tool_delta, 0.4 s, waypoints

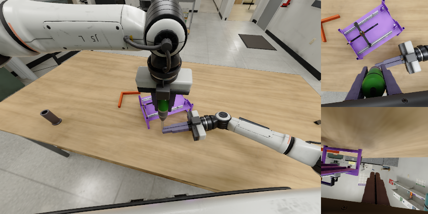R 19 460 250, -98 18 -9, 9 0 -100, 1. L 10 307 259, 1 98 22, 100 1 -8, 36. Base. Head -5 50. Camera 540, 0 76 65, 100 0 0

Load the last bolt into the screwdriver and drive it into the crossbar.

R500500500500499500499 L500503499492500536464 B500500500
